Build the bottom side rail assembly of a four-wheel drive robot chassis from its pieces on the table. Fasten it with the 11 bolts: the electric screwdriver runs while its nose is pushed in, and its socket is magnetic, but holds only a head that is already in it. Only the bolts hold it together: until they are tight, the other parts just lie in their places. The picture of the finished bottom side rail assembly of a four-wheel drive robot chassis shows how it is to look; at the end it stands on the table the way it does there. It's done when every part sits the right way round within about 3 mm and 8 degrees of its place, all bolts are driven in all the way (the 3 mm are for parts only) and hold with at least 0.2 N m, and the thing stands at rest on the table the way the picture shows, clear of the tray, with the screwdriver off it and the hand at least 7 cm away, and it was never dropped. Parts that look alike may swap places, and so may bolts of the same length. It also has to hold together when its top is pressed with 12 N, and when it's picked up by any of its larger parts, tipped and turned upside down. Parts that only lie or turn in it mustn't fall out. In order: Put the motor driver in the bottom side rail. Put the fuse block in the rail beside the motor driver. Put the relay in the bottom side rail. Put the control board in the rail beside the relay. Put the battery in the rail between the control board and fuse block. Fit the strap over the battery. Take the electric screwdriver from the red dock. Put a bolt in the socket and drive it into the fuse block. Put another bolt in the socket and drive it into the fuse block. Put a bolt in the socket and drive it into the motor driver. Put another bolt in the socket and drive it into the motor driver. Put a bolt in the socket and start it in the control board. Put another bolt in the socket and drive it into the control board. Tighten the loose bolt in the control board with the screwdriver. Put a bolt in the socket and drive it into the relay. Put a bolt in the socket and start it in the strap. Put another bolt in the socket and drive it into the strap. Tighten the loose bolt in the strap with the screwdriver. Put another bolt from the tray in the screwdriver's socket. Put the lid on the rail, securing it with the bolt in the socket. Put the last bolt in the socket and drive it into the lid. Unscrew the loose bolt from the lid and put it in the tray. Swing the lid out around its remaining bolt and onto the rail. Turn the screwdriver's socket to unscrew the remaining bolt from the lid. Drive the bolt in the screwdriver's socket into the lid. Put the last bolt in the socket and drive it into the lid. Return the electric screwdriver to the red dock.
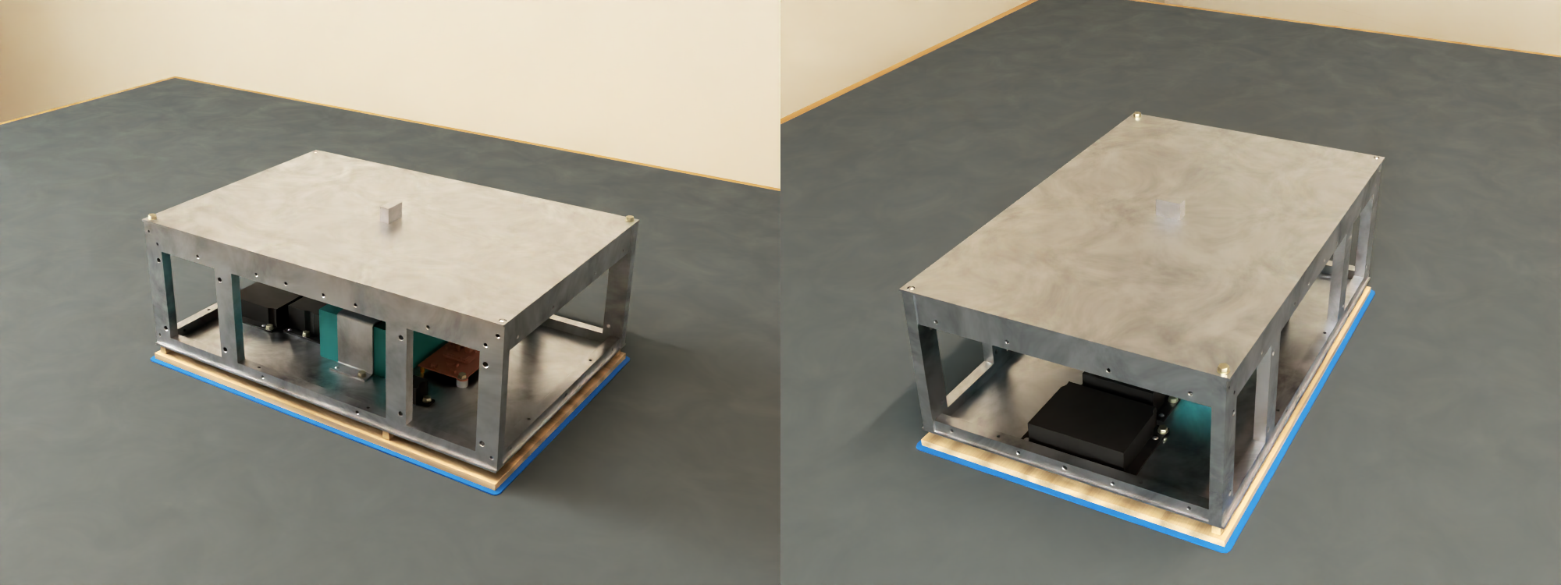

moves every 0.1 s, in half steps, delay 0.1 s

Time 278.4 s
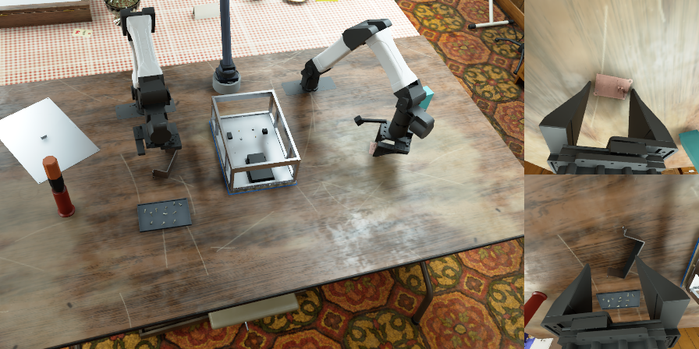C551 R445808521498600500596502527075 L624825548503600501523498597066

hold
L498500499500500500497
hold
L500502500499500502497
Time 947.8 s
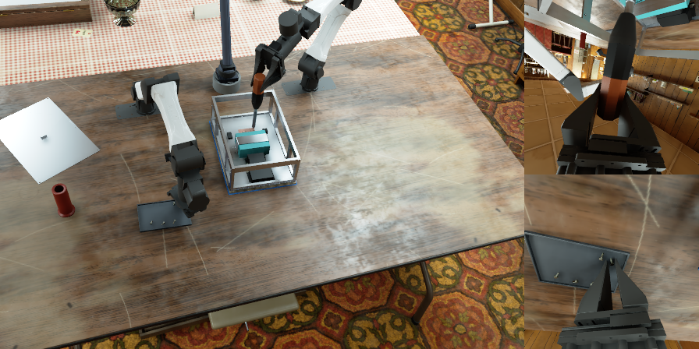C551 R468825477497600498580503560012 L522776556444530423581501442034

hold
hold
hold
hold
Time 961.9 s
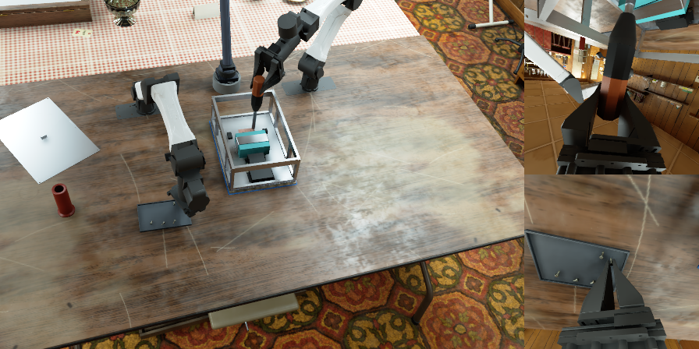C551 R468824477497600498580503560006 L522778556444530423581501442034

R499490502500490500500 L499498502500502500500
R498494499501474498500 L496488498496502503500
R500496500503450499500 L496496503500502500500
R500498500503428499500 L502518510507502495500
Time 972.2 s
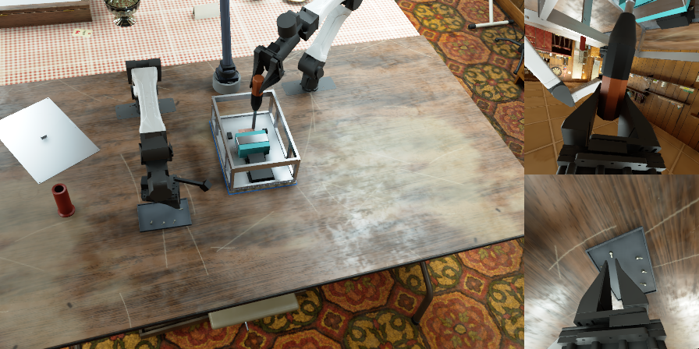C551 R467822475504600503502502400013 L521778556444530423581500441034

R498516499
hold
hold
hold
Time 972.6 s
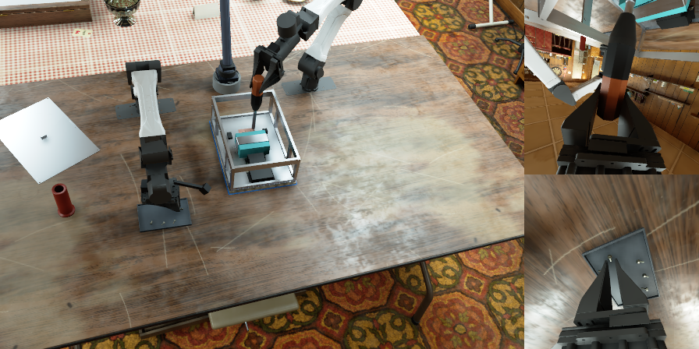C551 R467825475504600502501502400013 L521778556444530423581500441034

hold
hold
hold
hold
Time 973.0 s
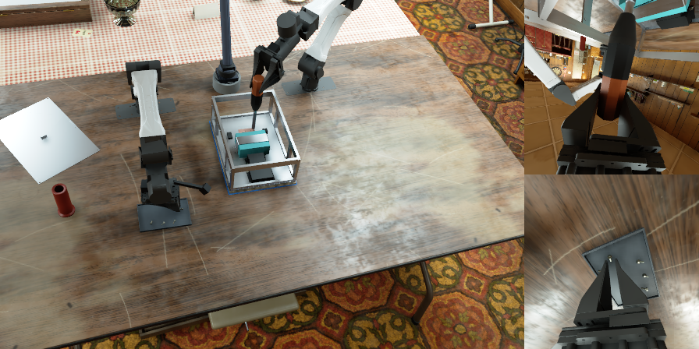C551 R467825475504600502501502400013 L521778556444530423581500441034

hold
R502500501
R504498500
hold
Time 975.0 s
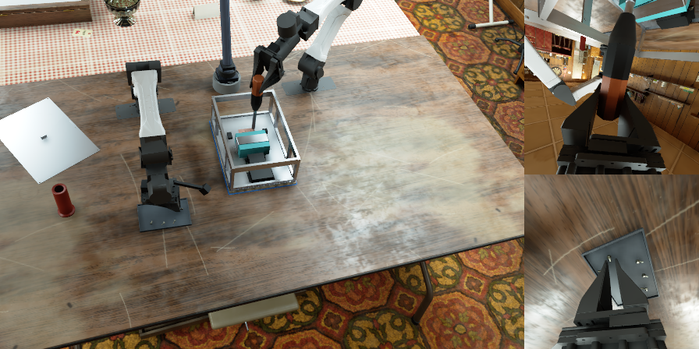C551 R467825475504600502501502400013 L521778556444530423581500441034

hold
hold
hold
hold
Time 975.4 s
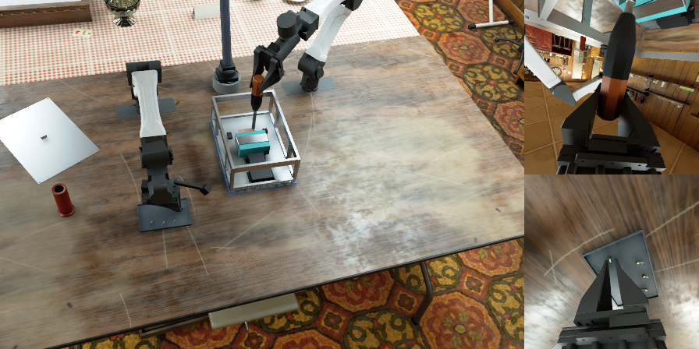C551 R467825475504600502501502400013 L521778556444530423581500441034

hold
hold
hold
hold
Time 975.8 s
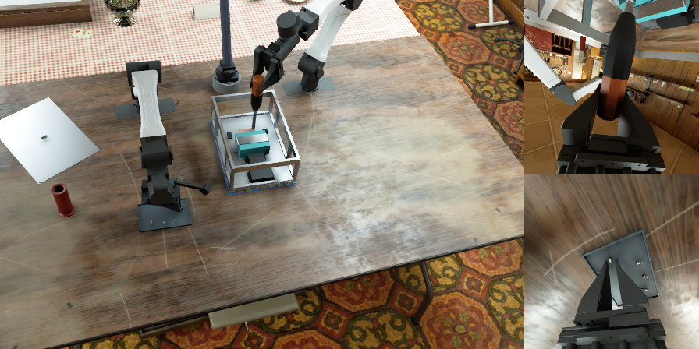C551 R467825475504600502501502400013 L521778556444530423581500441034

hold
hold
R499498502
hold
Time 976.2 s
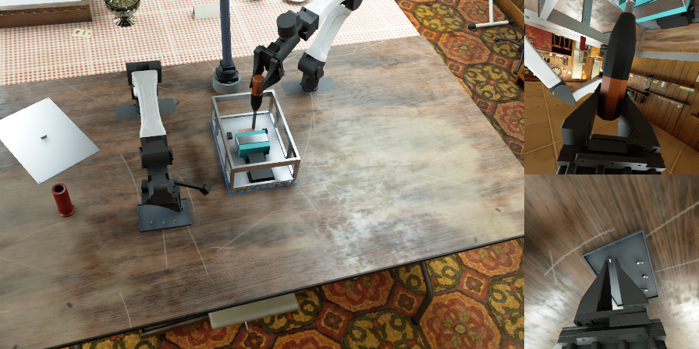C551 R467825475504600502501502400013 L521778556444530423581500441034

R501500503
R502502501500500500497
R502500501500502500508
R501500503500502500497
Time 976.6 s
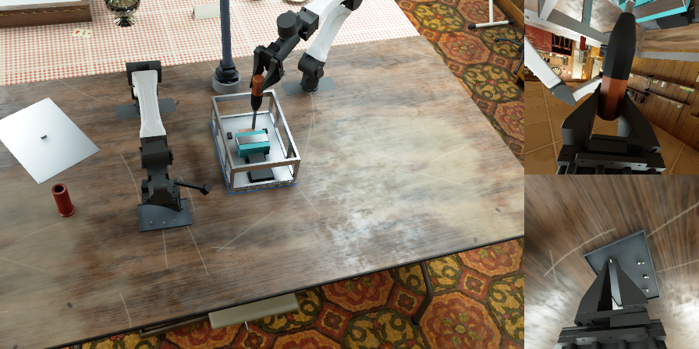C551 R467825475504600502501502400010 L521778556444530423581500441034

R499500502500500500497
R499500502502500501497
R501500503503500499497
hold
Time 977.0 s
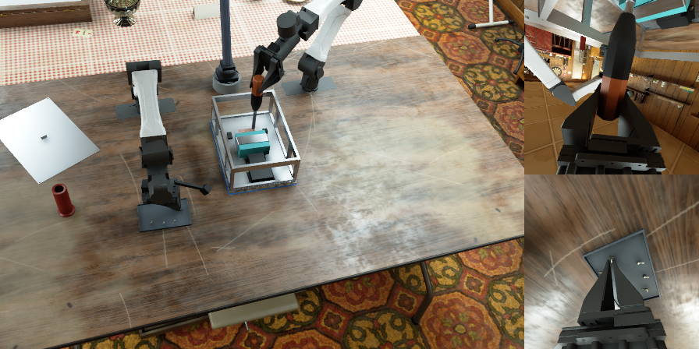C551 R467825475504600502500502400001 L521778556444530423581500441034

hold
hold
hold
hold
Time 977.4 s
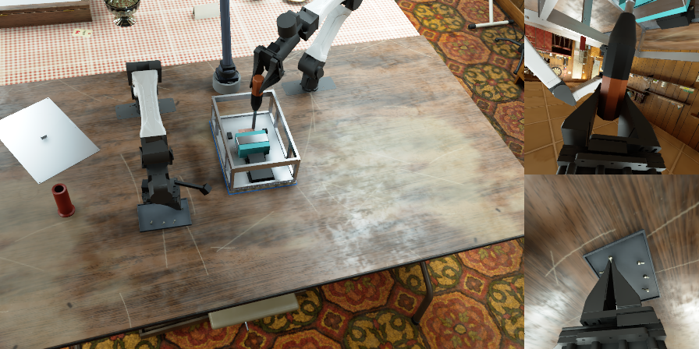C551 R467825475504600503500503400002 L521778556444531423581500441034

hold
hold
hold
hold
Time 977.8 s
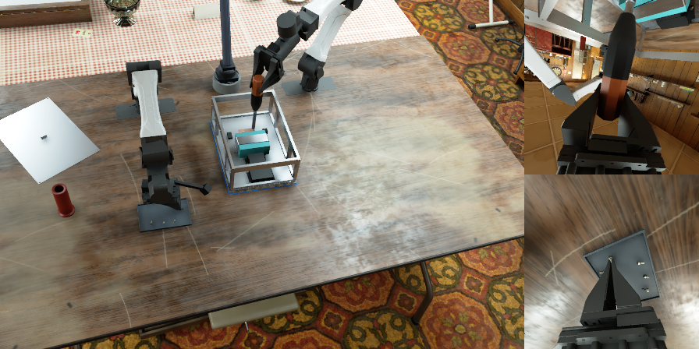C551 R467825475504600503500503400002 L521778556444531423581500441034

hold
hold
hold
hold
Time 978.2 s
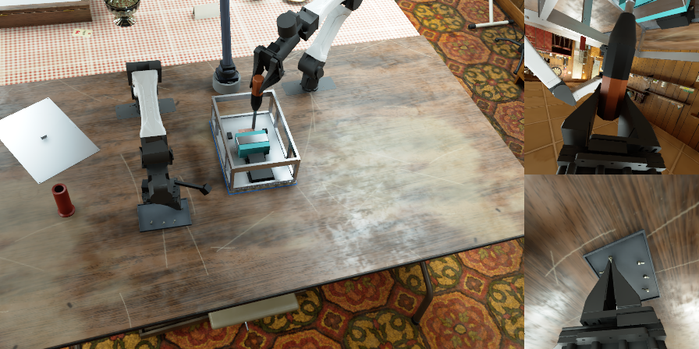C551 R467825475504600503500503400002 L521778556444531423581500441034

hold
hold
hold
hold
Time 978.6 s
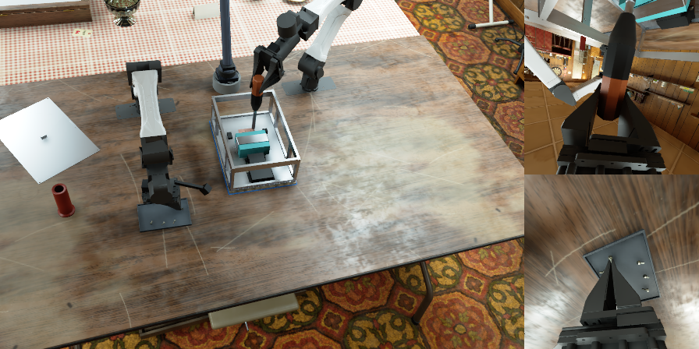C551 R467825475504600503500503400002 L521778556444531423581500441034

hold
hold
hold
L493470492
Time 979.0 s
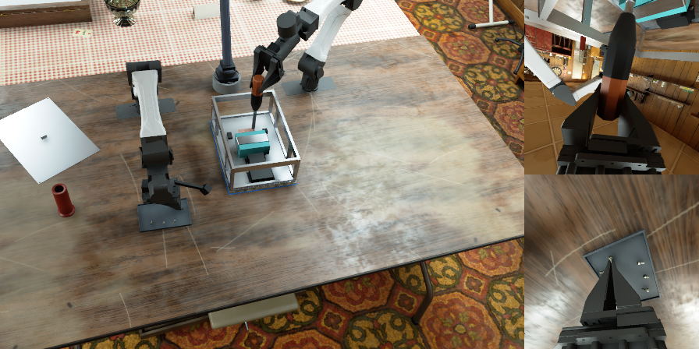C551 R467825475504600503500503400002 L521778556444531423581500441034

L492464489
L490456488
L488446487488500510500
L482440482
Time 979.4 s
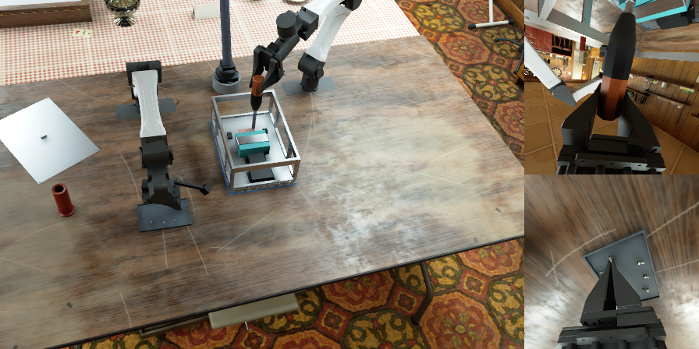C551 R467825475504600503500503400002 L521777555444531423581500441034

L474440471
L463440463488500510500
L455444455487500512500
L452452453
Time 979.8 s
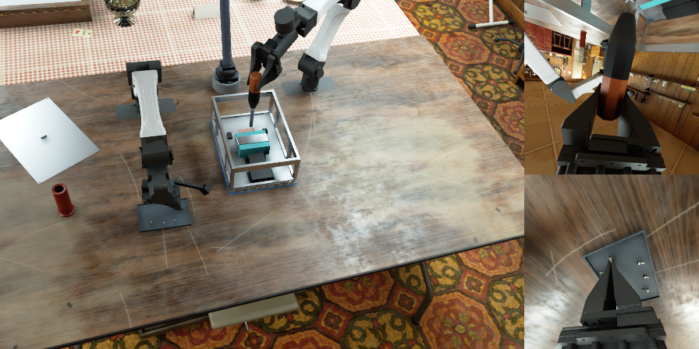C551 R467825475504600503500503400002 L518772552444531423581500441034

L456462458
L463472466
L477480475
L489482481
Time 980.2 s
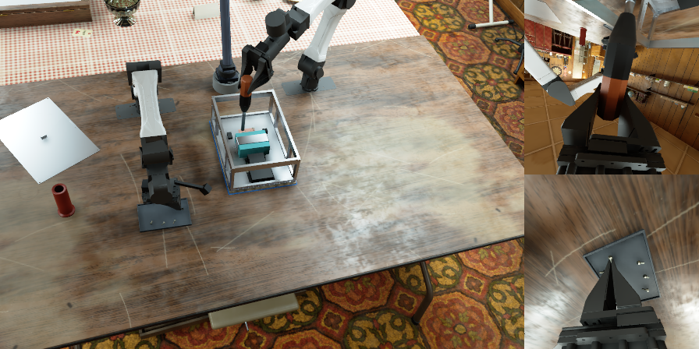C551 R467825475504600503500503400002 L512771546444530423581500441034

L494480486
L495478488
hold
L492468489
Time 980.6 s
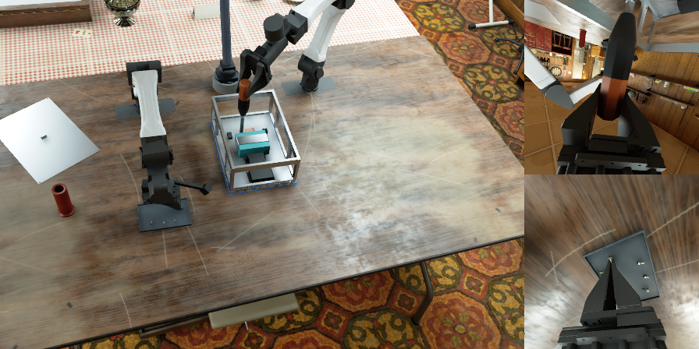C551 R467825475504600503500503400002 L511774545444531423581500441034

hold
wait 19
L490464488
L489466486
L490468484
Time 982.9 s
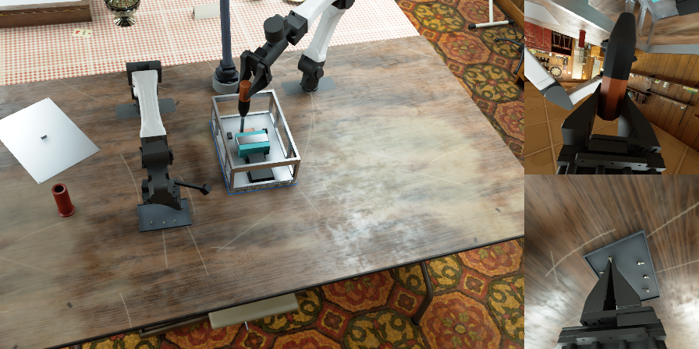C551 R467825475504600503500503400002 L511775545444531423581500441034

L491468482
L490468484
L489472486
L490472488
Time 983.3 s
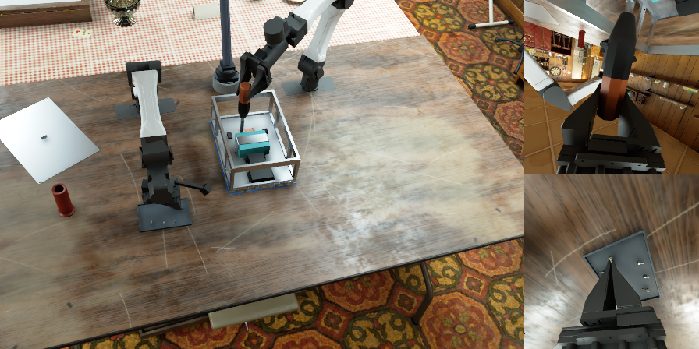C551 R467825475504600503500503400002 L511776544444531423581500441034

hold
hold
hold
hold
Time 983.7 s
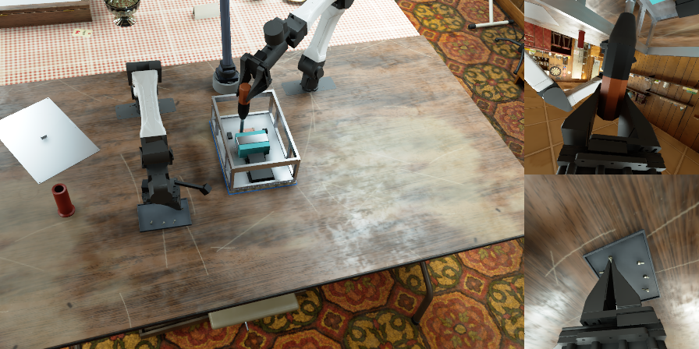C551 R467825475504600503500503400002 L511777544444530423581500441034

hold
hold
hold
hold
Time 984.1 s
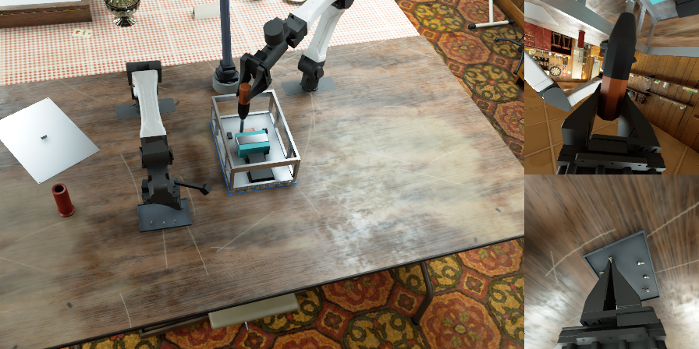C551 R467825475504600503500503400002 L511777544444530423581500441034

hold
hold
hold
hold
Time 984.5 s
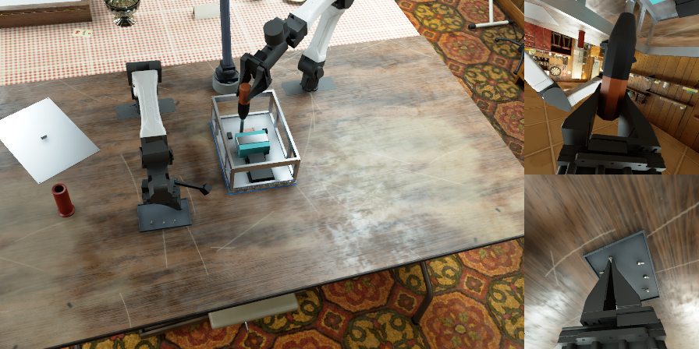C551 R467825475504600503500503400002 L511777544444530423581500441034

hold
hold
hold
hold
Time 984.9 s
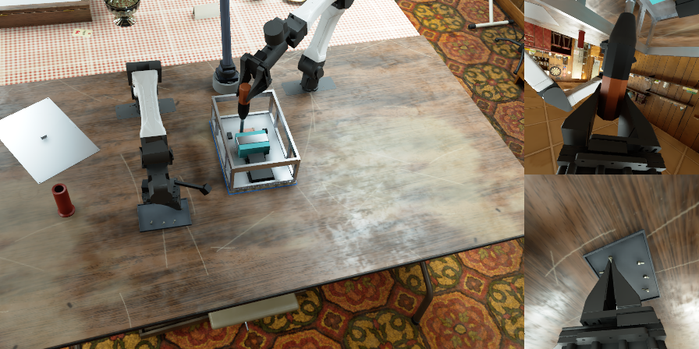C551 R467825475504600503500503400002 L511777544444530423581500441034

hold
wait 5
L494464490
L496464491
hold
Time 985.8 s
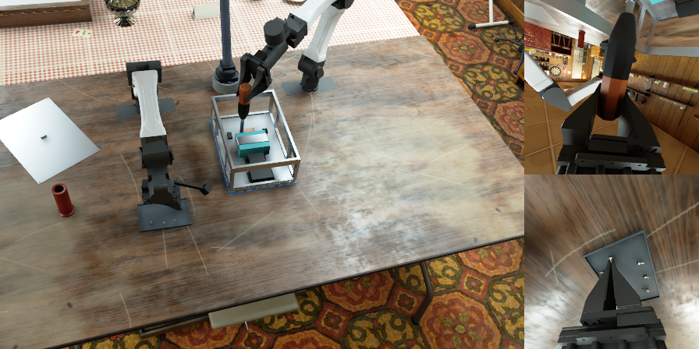C551 R467825475504600503500503400002 L512776544444530423581500441034

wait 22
L494466490
L496466491
hold
hold
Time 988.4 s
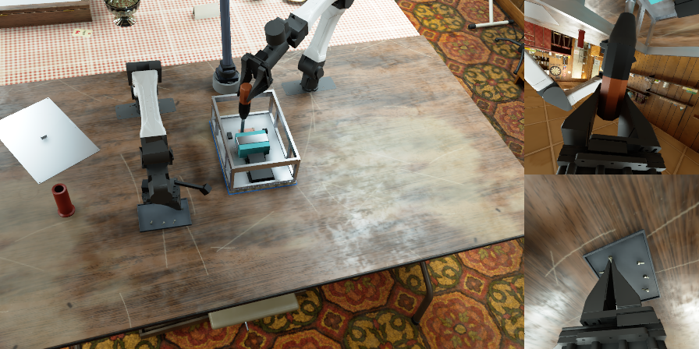C551 R467825475504600503500503400002 L512776544444530423581500441034

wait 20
L490466493
L487466494
L487466494
L487466494
L489466495
hold
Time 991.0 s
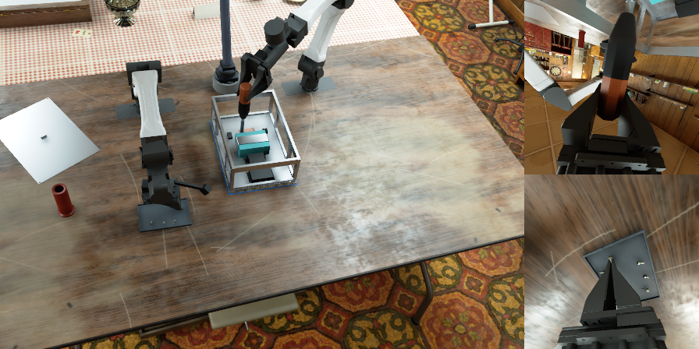C551 R467825475504600503500503400002 L512776544444530423581500441034

L494466490
L495466488
L495464488
L496464487
hold
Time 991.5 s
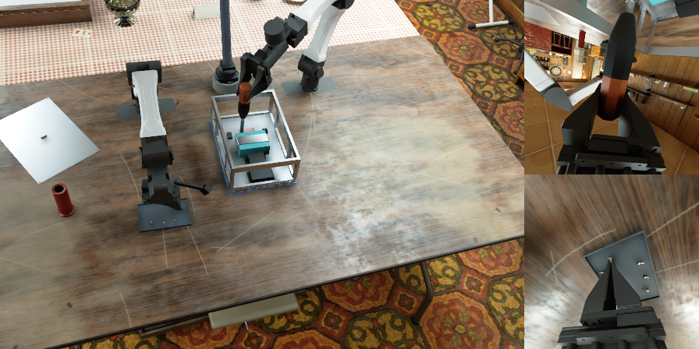C551 R467825475504600503500503400002 L512776545444530423581500441034

L493468487
hold
hold
hold
